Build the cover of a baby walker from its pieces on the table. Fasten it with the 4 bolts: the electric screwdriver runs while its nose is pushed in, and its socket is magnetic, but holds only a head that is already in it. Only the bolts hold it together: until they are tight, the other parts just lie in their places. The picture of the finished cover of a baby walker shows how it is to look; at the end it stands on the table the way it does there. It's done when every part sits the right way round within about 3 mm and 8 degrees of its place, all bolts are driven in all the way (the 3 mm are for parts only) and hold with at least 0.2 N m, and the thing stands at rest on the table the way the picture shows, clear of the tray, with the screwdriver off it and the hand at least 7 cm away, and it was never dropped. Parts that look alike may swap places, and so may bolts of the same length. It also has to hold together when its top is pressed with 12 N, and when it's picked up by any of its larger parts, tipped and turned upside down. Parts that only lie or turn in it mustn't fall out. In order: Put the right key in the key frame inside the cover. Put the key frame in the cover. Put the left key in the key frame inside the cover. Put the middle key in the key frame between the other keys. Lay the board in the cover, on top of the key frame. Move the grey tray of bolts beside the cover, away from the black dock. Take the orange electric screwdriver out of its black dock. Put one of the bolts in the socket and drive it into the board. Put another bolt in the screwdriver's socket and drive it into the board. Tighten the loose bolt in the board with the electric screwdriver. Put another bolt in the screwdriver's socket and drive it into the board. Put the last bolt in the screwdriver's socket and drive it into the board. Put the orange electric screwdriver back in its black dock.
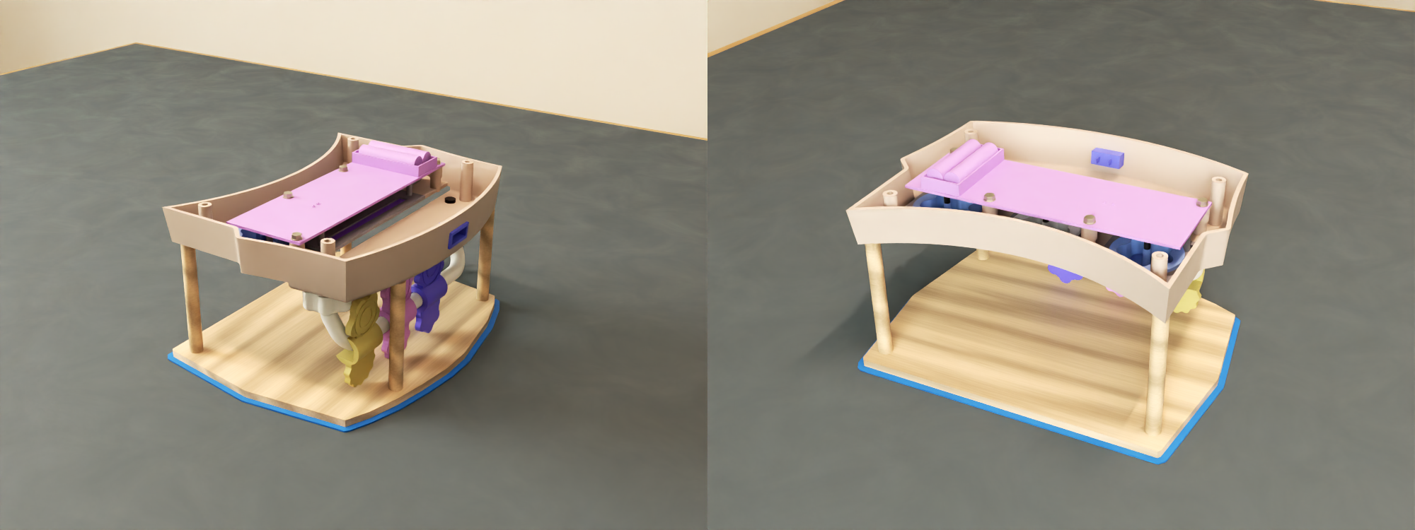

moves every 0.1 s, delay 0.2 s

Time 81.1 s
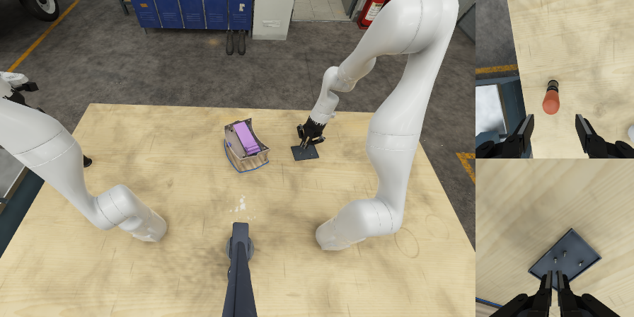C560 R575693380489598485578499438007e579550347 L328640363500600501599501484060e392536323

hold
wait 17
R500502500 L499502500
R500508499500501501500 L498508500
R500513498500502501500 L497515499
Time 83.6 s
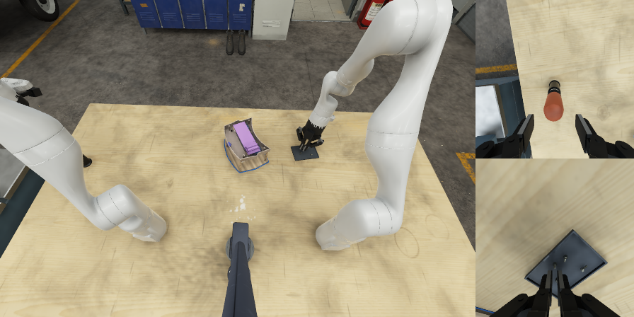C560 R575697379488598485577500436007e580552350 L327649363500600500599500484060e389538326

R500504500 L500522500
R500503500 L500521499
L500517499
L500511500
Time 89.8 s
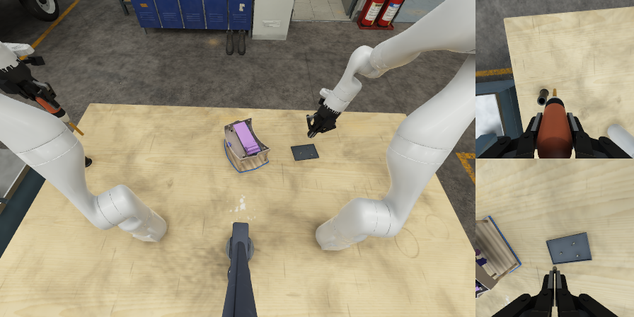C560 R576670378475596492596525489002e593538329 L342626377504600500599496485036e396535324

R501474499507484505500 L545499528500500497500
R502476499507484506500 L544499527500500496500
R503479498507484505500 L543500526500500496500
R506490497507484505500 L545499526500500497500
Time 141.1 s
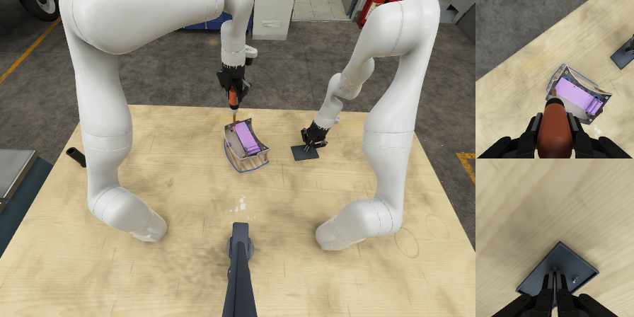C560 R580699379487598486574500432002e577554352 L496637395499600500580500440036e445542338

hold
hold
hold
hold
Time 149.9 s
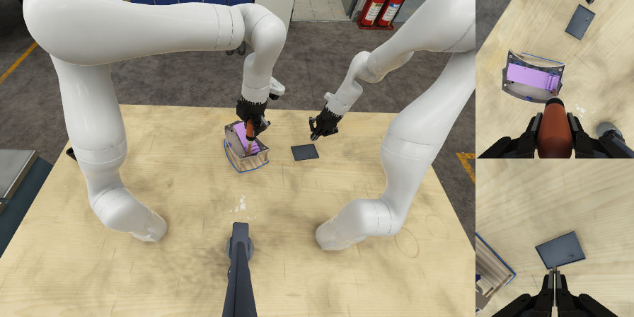C560 R580675378477597491594520473002e587541335 L511637358499600501559501419036e446535321

R500476501506483506500
R499476500506483505500 L499501500
R500476499507484505500 L500493500
R501476498508484505500 L502484501500499499500
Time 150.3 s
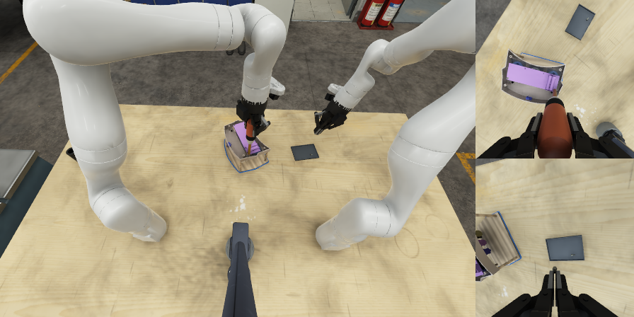C560 R581665378471595494596529500002e592537327 L511637358499600501559501419036e446535321

R501477497507484505500 L509476504499497498500
R500482497507484505500 L517473508499493495500
R502496495508484505500 L526483514498488493500
R503511494508484505500 L533491518498486491500
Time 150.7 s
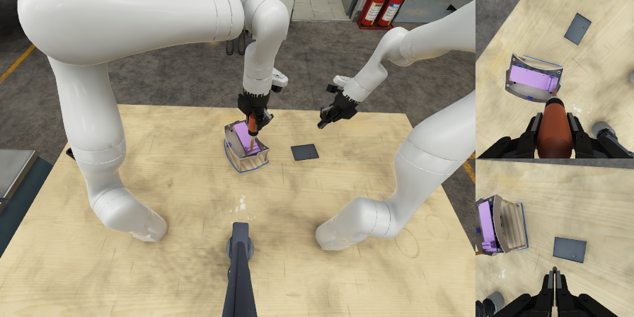C560 R581654377466594497590534527002e594534319 L514630359502600500562499421036e445535321

R502521495508484505500 L535495519497485490500
R500524498509484504500 L534498518496485489500
R500524499509485504500 L532500518496485489500
R501523499509485504500 L530505518496485490500
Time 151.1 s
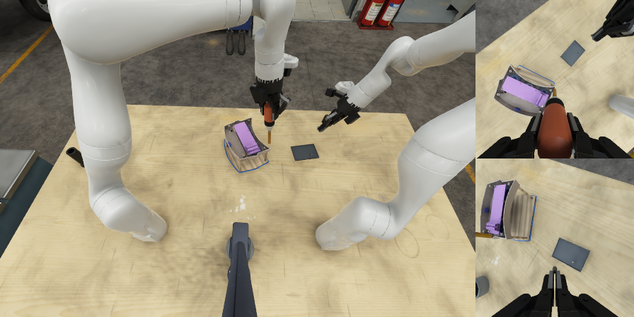C560 R582659375459591499578535552002e599534319 L528626366515599498576487436036e449538326

R501523500510485504500 L528511516495485490500
R500523500510485504500 L525519513494485490500
R500523501510485503500 L522525511494485489500
R500523501511485503500 L521528509493485489500
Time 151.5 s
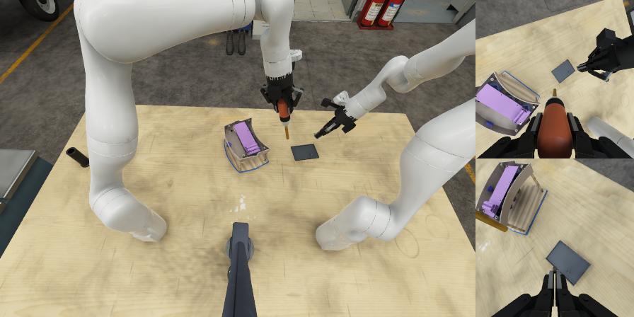C560 R582670375454589502561530573002e606538324 L540630373530595496585471456036e453541332

R500523501511485503500 L519531510492485490500
R501524499511485503500 L519530509493487491500
R501524500511485503500e527518512 L517529506495491493500
R501524500511486503500 L515525502496495495500
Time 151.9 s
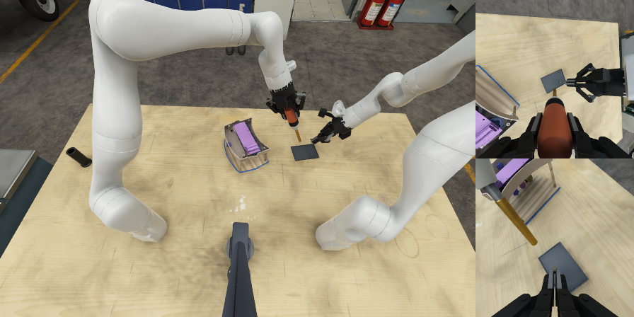C560 R582680375450586504541520589002e616544329 L549643377544589494587455479036e454545338

R500523500511486503500 L511518500498497498500
R500520499511488502500 L507511499
R500514500508491501500 L504505498
R501509500505495501500 L502503499
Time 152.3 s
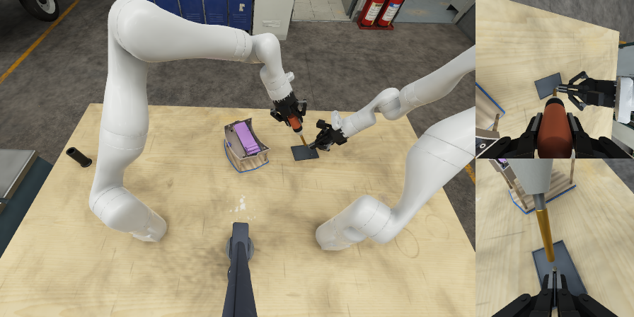C560 R582691375444583507518504598002e632554334 L556653379550587493586450488036e457550344

hold
R500501499500499500500
R500500499500499500500
hold
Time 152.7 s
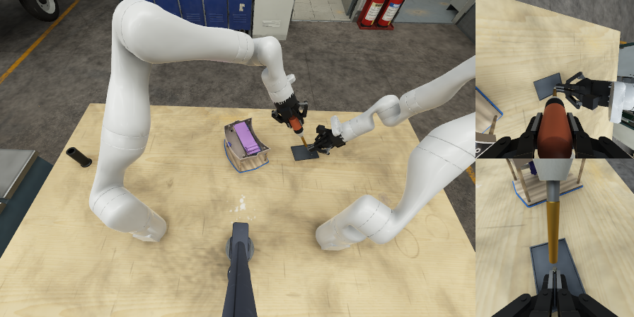C560 R582694375443582508514500599002e636557335 L556654378549587493586450488036e458551344

R500500500
hold
hold
hold
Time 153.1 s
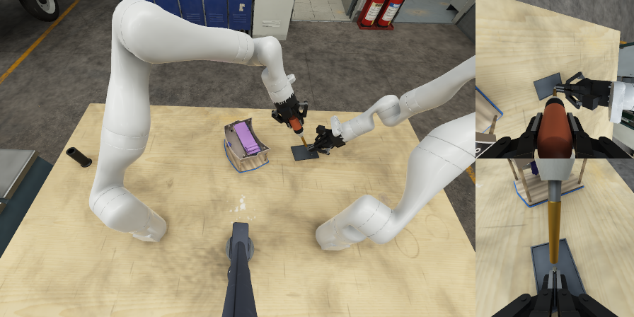C560 R582694375443582508513500599002e636557335 L556654378549587493586450488036e458551344

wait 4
L502501500
L504505500
L504507500
R500499500 L503506500
L502503500500500499500
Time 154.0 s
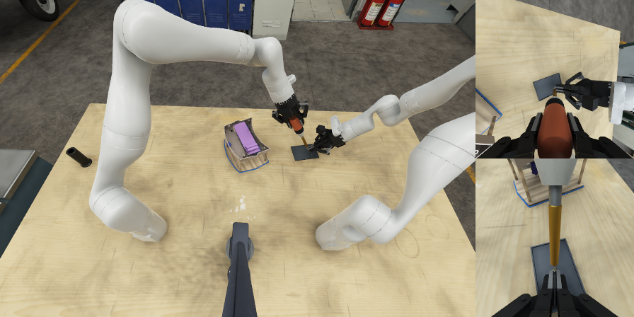C560 R582694375443582508513500599002e636557335 L557656378549587493586450488036e459552345

hold
L501501500
L501501500
L501501500
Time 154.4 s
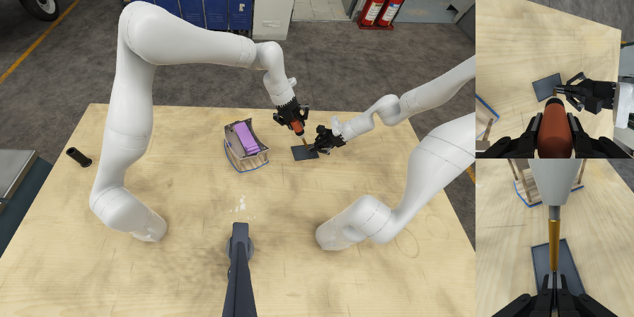C560 R582693375443582508513500599002e636557335 L558657378550586493586450488036e460552345

hold
hold
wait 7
L501501500502503500500
L501502500505509499500
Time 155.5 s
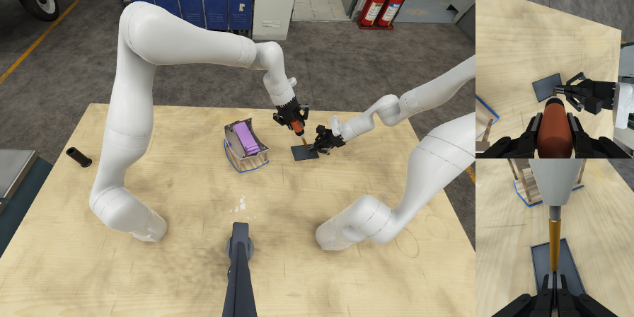C560 R582694375443582508513500599002e636557335 L558657378550586493586450488036e460552346

L501502500508513499500
L501501499508515498500
L501501500509515498500
L501501500508515498500
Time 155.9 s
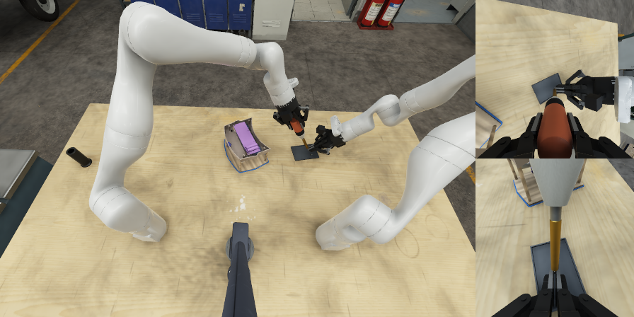C560 R582694375443582508513500599002e636557335 L558658378550587493583450475036e459553346

L501501500509516499500
L501501500509516499500
L500502499509515498500
L500501500508515498500
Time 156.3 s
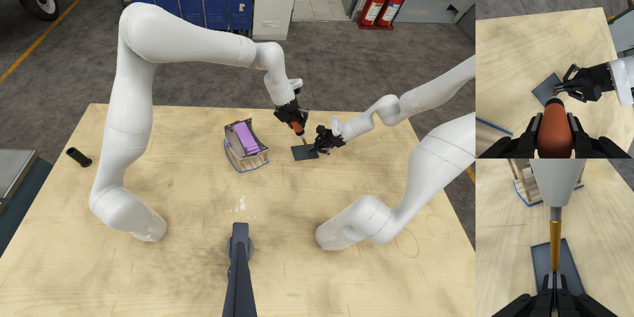C560 R582694375443582508513500599002e636557335 L558658378549587493574454450036e458554348

L500500500508515498500
L501500500508516499500
L501500499509515499500
L501500500509515498500
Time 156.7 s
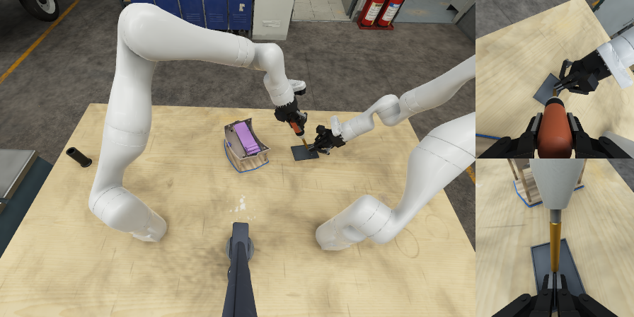C560 R582694375443582508513500599001e636557335 L558658378550586493559461430036e456554351

L500500500508515498500
L500500501508515499500
L501500500508515499500
L501500500505510499500
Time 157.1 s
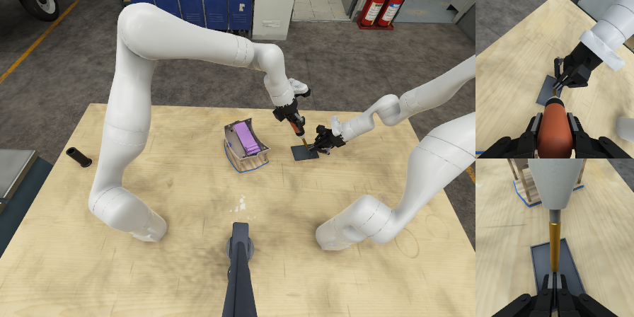C560 R582694375443582508513500599002e636557335 L558658378550587493540470413036e455555353

L500501500502504499500
hold
hold
hold
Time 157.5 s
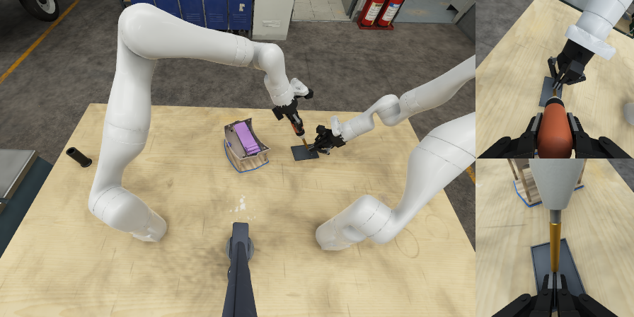C560 R582694375443582508513500599001e636557335 L558658378550586493527477406036e454556354

hold
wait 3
R500500500500500500514
R500500500500500500511
hold
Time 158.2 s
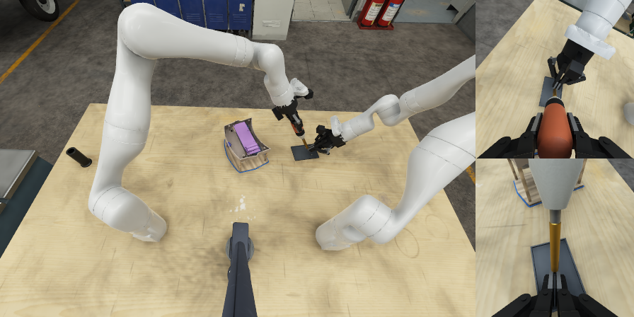C560 R582694375443582508513500599001e636557335 L558658378550587493527478406036e454556354

hold
hold
hold
hold
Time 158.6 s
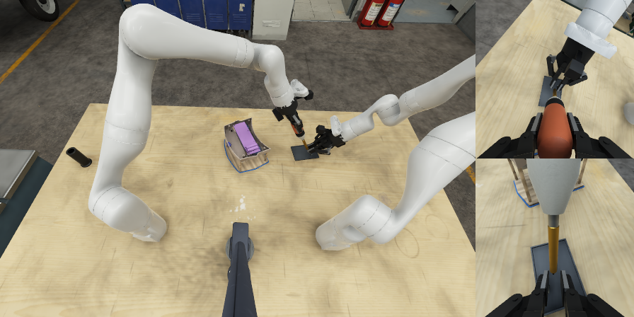C560 R582694375443582508513500599017e636557335 L558659378549587493527477406036e454556354

hold
hold
hold
hold
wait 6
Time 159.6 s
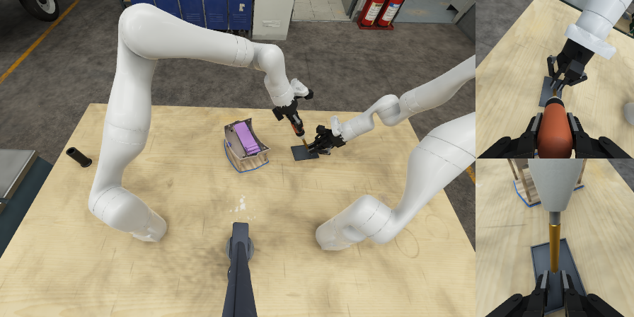C560 R582694375443582508513500599017e636557335 L558658378550587493527478406036e454556354

L499497500
L496492501
L492484501500500500500
L487474501499499503500
R500500500500500499500 L484466499499497506500
R502500499499501494500 L482461498499494509500
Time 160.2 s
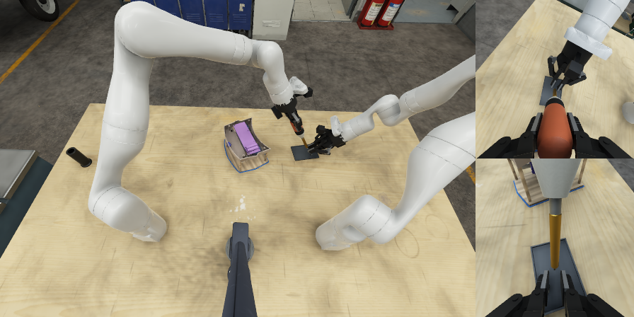C560 R582694375443582508513500599017e636557335 L556654378549587493527477406036e451553352

R505499497498501489483 L481460496498492511500
R506499497497501486500 L481459496498492513500
R507499497497502485500 L480460498499492513500
R506499496497502484500 L474469497500491514500
